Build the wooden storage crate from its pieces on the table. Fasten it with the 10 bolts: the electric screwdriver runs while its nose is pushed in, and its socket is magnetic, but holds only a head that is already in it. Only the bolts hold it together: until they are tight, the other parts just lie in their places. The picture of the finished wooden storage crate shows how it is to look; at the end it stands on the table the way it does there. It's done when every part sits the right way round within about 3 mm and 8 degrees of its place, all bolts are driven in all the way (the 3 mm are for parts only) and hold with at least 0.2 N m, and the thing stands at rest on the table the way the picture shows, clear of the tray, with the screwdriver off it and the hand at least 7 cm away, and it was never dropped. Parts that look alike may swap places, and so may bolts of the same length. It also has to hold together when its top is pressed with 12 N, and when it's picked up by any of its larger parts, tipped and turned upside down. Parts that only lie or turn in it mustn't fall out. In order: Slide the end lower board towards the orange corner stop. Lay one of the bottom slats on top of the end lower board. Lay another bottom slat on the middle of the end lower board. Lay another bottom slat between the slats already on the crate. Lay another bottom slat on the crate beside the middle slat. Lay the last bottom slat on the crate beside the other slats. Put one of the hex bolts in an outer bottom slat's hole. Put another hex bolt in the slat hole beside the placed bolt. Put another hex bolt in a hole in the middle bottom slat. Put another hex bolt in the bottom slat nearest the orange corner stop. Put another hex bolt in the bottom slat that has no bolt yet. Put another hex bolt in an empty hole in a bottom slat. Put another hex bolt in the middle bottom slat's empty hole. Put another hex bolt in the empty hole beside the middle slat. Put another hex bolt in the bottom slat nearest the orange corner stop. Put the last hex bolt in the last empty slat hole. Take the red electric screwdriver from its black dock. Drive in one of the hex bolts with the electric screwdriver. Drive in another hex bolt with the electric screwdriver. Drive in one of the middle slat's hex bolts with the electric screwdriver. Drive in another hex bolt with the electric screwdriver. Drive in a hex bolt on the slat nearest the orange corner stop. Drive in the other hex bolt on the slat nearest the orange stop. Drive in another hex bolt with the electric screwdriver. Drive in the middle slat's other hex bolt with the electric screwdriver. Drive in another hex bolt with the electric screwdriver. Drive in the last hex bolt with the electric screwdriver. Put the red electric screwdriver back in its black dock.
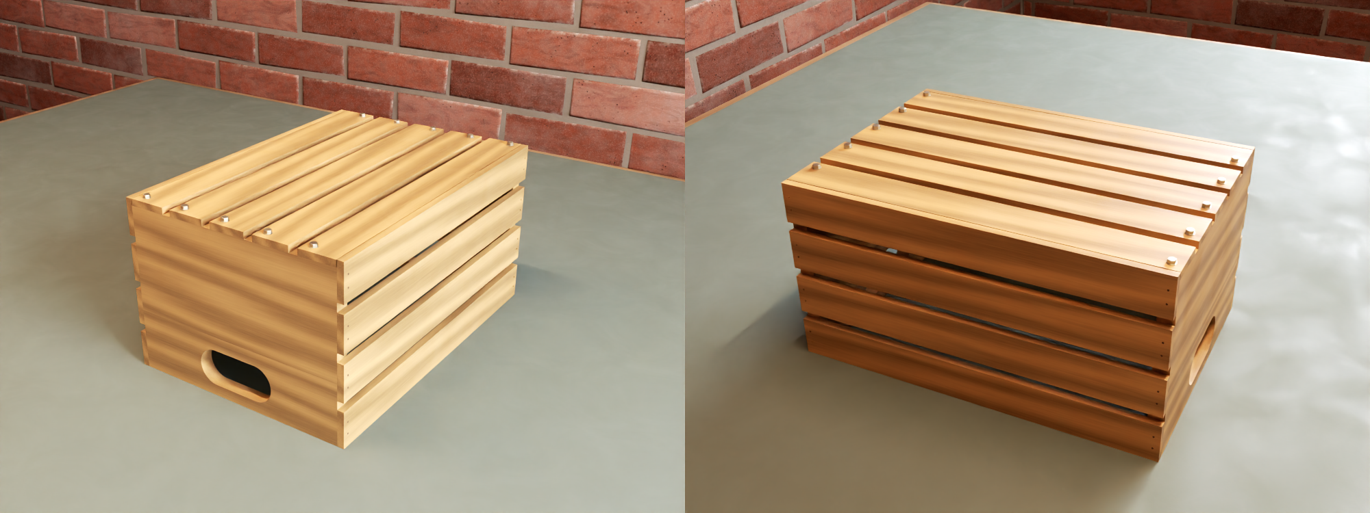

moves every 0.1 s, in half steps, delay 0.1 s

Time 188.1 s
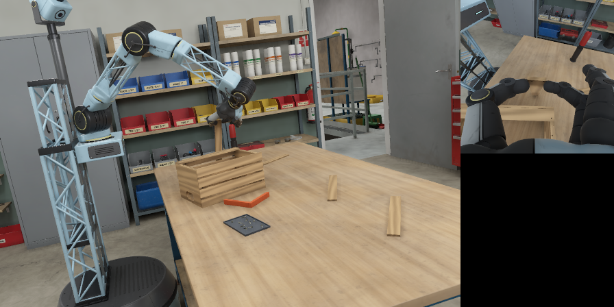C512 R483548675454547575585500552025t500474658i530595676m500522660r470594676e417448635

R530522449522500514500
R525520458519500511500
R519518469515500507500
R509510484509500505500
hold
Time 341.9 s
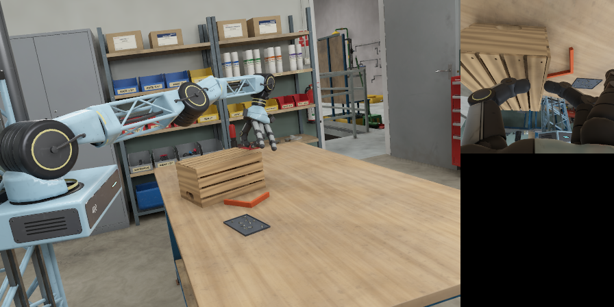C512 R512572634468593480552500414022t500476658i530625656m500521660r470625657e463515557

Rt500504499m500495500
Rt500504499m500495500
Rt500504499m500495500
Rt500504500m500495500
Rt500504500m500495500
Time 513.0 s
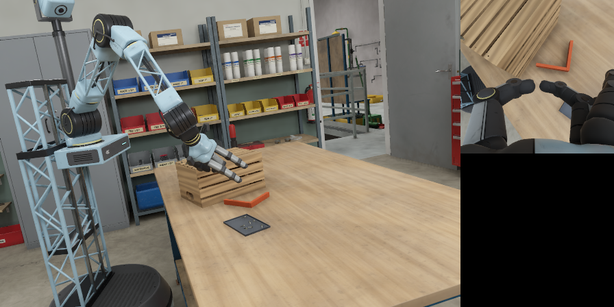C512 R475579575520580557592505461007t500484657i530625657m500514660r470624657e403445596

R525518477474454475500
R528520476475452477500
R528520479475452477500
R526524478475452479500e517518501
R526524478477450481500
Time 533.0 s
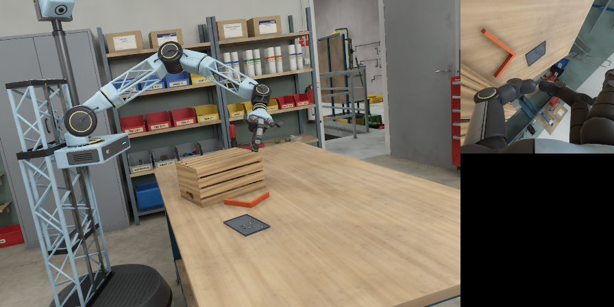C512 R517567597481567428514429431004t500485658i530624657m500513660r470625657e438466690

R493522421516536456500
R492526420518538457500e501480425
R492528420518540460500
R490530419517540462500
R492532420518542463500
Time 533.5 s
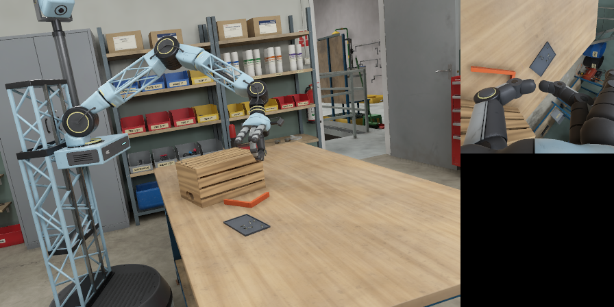C512 R516575576486582445462444426004t500485658i530624657m500513660r470625657e439463670

R489534420520544464500
R490536419520546467500
R492540420520546470500
R493542421522546471500
R493546421522548474500
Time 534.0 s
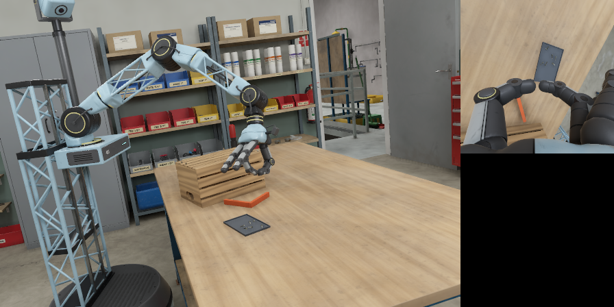C512 R514584558492593463424470442004t500485658i530624657m500513660r470625657e440465651

R492552423522550477500
R492556425524550478500
R491560427524550481500
R491564433523548482500
R494566445522544487500
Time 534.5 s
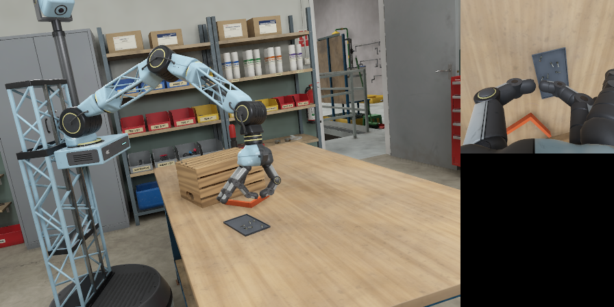C512 R512600537499599487401497485004t500485658i530624657m500513660r470625657e440480620

R494564461520540488500
R496554476515530492500
R497542487511520493500
R500524497507510498500
hold
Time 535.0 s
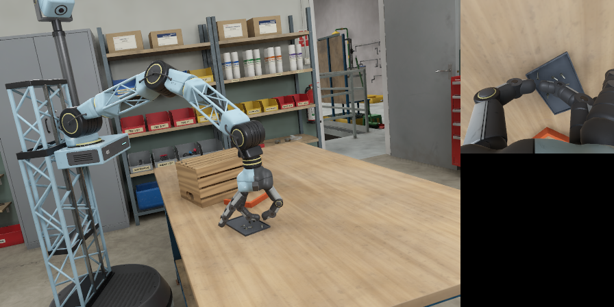C512 R511613531503600499401503510004t500485658i530624657m500513660r470625657e439491608

hold
hold
hold
hold
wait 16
R500502500500502500500t500499500m500501500
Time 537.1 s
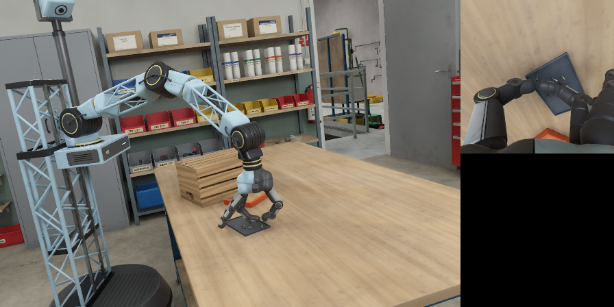C512 R511613531503600500401503510004t500485658i530624657m500513660r470625657e438492607

R502510501500508503500
R500516503500514506500
R500516503502514507500
R499512502502512507500
R501510498500510506500
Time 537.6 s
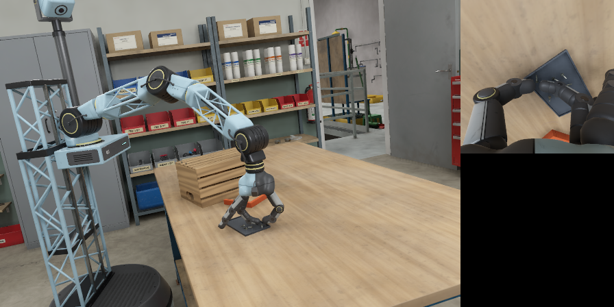C512 R511616531498600501402498520006t500484658i530624657m500514660r470625657e440498607

R500508500500506503500
hold
hold
R500502500
hold
hold
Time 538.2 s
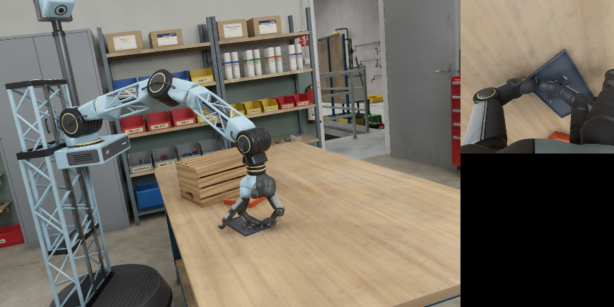C512 R511617531497600501403497523006t500485658i530624657m500514660r470625657e440500607

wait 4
Rt500502501m500497500
Rt500505500m500494499
hold
Rt500505500m500495500
Rt500500499m500498499
Ri500496503m500497498r500496503
Ri500494505r500494505
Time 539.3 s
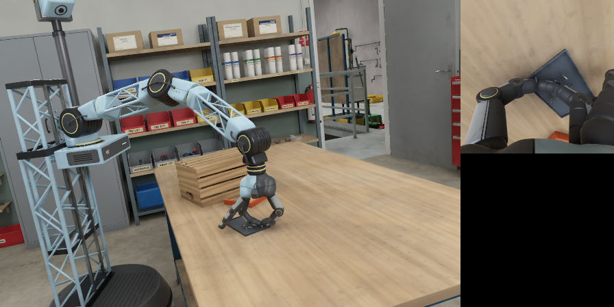C512 R511617531497600501403497523000t500488658i530624657m500510661r470625657e440500607

Ri500494505r500493505
Rr500495504
Rt500501500i500496503
Rr500498502
hold
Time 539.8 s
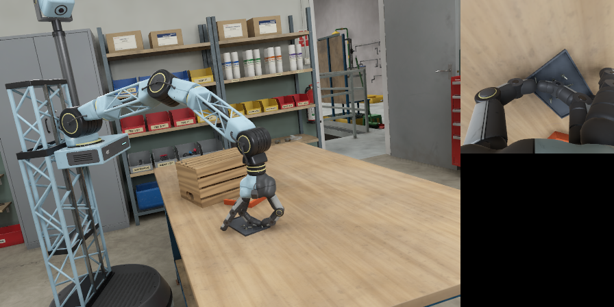C512 R511617531497600501403497523000t500487657i530618662m500510660r470617663e440500607

R496500502
R489500507
R482500509
R478498510
R477500509
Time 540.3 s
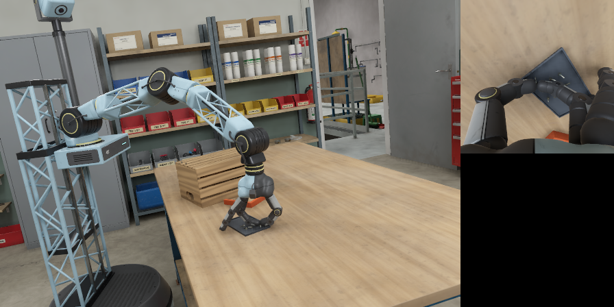C512 R508617532497600501403497523000t500486658i530616664m500510660r470616664e440496608

R479500509
R486502507
R495500503
hold
hold
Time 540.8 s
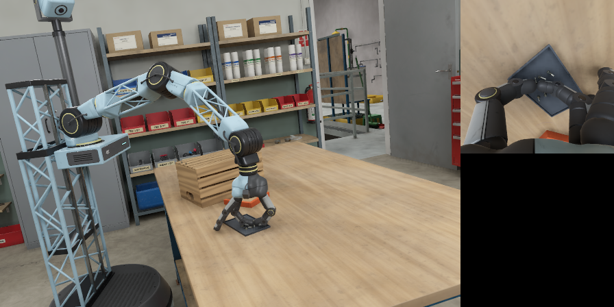C512 R504617534497600501403497523000t500487658i530616664m500509660r470616664e440493610

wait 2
Rm500499500
Rt500499500m500501500
hold
Rt500498500
Rt500498500m500502500
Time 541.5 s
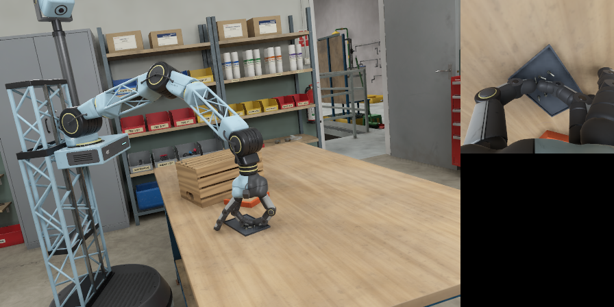C512 R504617534497600501403497523002t500485658i530616664m500510660r470616664e440493610

Rt500497500m500503500
Rt500499500
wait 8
R500496500
R500492500
R500486500i500503498m500501500r500503498
R499486502i500506496r500506495
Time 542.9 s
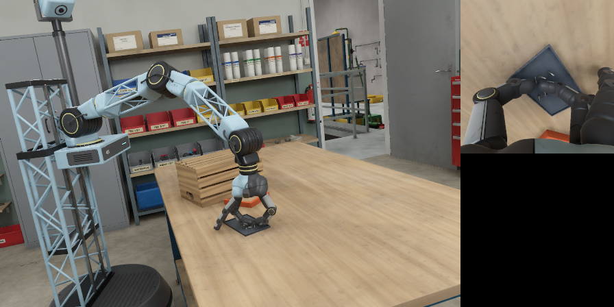C512 R505616534497600501403497523006t500484658i530616664m500513660r470616664e440492610

R499490502i500507495r500507495
R500496500i500505496r500505495
Rr500504497
hold
Ri500501499
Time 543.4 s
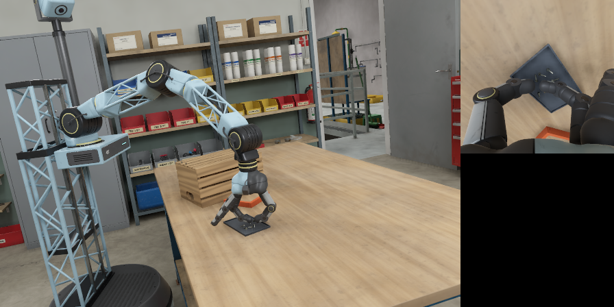C512 R504614534497600501403497523006t500484658i530624658m500514660r470625657e440491610

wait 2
Ri500502498
Ri500502498
hold
R500504500500490503500
R500510500500478506500i500503497
R500512500500474506500
R500510500500478503500
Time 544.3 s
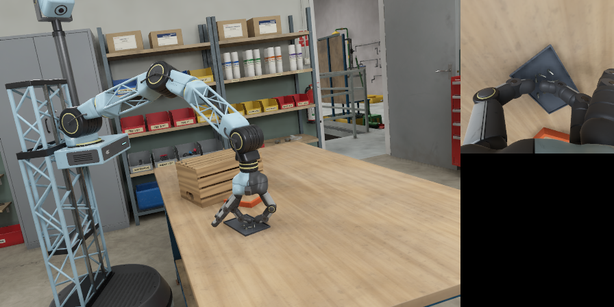C512 R504616534494600501401494513006t500484658i530623659m500514660r470625657e440493610

R500506500499482502500
R500506500499486502500
R500504500502492501500
hold
R500502500500500500500
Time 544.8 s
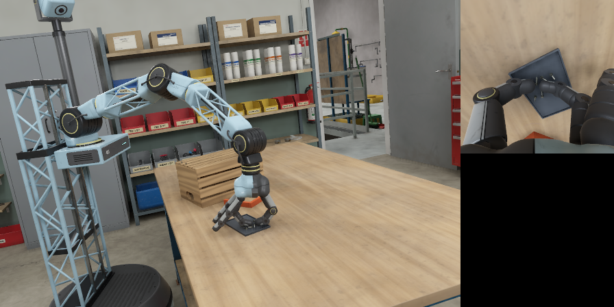C512 R504617534493600500400493500006t500484658i530623659m500514660r470625657e440495609

hold
hold
Rt500499500
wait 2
Rt500502500i500502498m500497500
R500500500t500505500m500495500
Rm500495500
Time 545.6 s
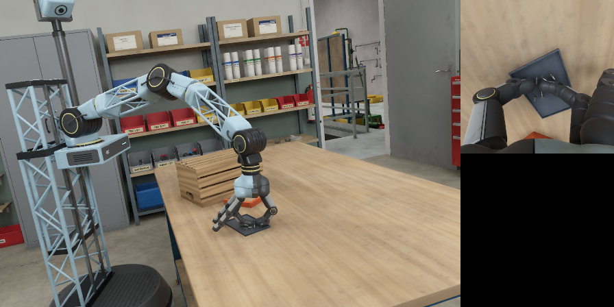C512 R505617534493600500400493500005t500484658i530622659m500513660r470625657e440495609

Rt500505500m500495500
Rt500499500m500499500
Rt500500499i500502499m500498498r500499501
Ri500499500r500497503
Rt500502499i500499501m500497499r500496504
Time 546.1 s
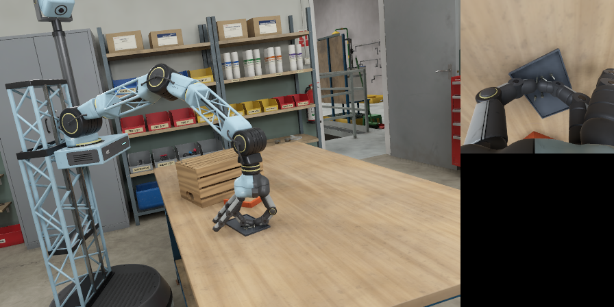C512 R505617534493600500400493500000t500487658i530622659m500510660r470624657e440495609

Ri500495504
Ri500494504r500497502
Ri500497502r500499501
Ri500497502
Rr500502498
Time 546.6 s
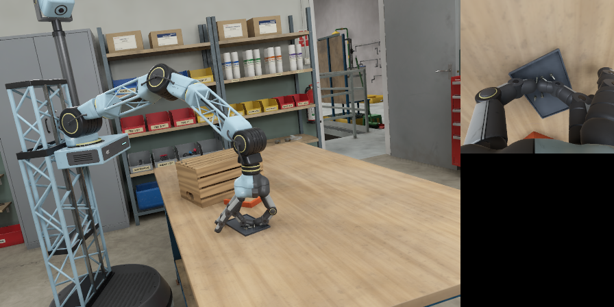C512 R505617534493600500400493500000t500487658i530616664m500509660r470617664e440495609

hold
hold
Rr500498502
Rr500496503
R499490502501502498500r500497502
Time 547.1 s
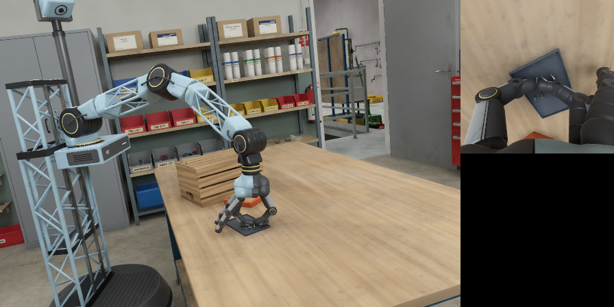C512 R505617534493600500400493500000t500487658i530615665m500509660r470618663e440495609

R495472503502506494500r500500499
R489448509506512490500r500499500
R479432519509518484500
R468424528514522480500r500499501
R459422539516524477500
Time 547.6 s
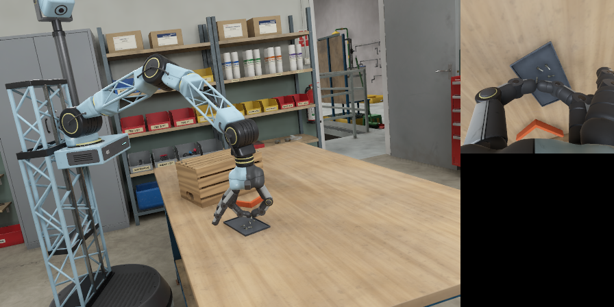C512 R502606537503600505401502510000t500487658i530615665m500509661r470614665e434476610

R456424546519528477500e441386505
R451426553522528477500
R445428556525528477500
R443432559528528476500
R442438563529530478500
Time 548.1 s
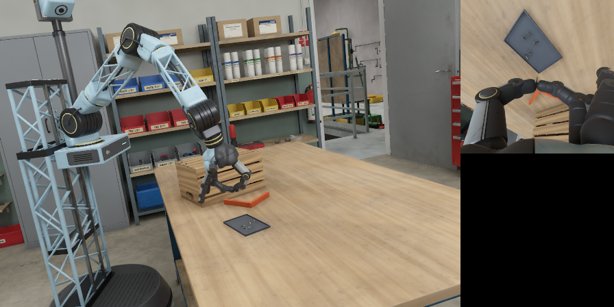C512 R489587551528594519409519537000t500487658i530615665m500509661r470614665e415446610

R442444566531528479500
R441446568534526479500
R439450566536526478500
R438452568539526478500
R438456571541524479500
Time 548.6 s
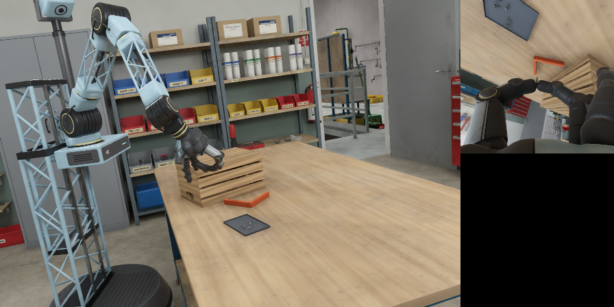C512 R476573567550581531425522563000t500487658i530615665m500509661r470614665e397431609

R438460574544522479500
R437466575546522479500
R437474578548520480500
R438482581551518480500e477510465
R443494580554516480500
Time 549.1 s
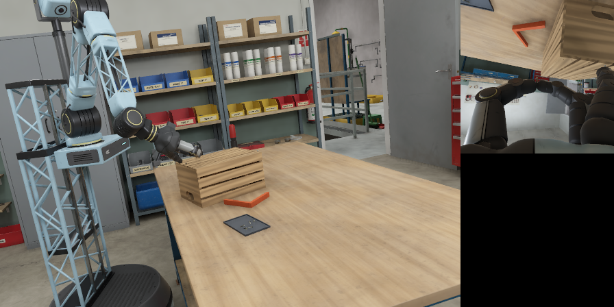C512 R458562589573552545447502584000t500487658i530615665m500509661r470614665e380424603

R449510580556514479500
R461526572552510481500
R477542556544506485500
R491552542534504487500
R499552526523502491500
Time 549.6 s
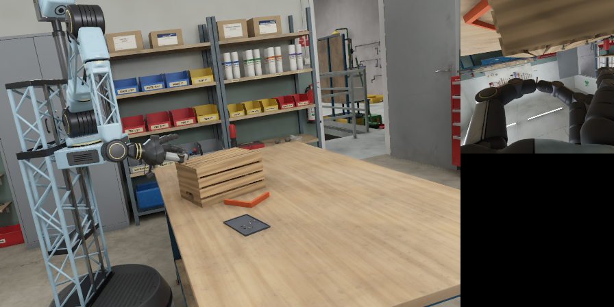C512 R448567608584519551455472585000t500487658i530615665m500509661r470614665e384441584

R504540514514500493500
R503520505
hold
R500500500
hold
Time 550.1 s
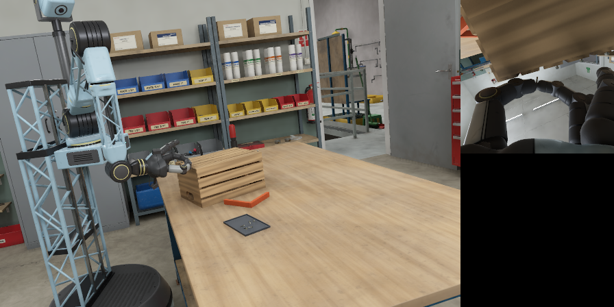C512 R448573610585511552454466582000t500487658i530615665m500509661r470614665e387450577

hold
hold
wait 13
R500500500498496499500
R500500500495492496500
R501500498492490494500
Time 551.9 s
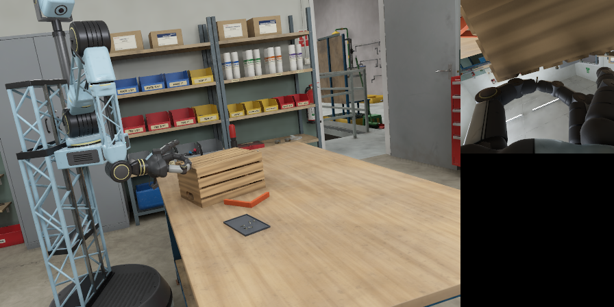C512 R448573610584511553452467582000t500487658i530615665m500509661r470614665e388450577

R501500498489488491500
R500500500486484488500
R500500500485480487500
R503502500484478484500m500498499
R503502500483478483500
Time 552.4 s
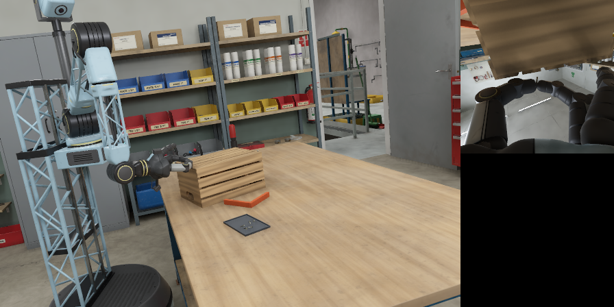C512 R448573610576510564438482577000t500487658i530615665m500509661r470614665e389452577

R502502501483478486500
R502500501485480487500
R503500503486484488500
R503500503489488491500
R502502504492490494500
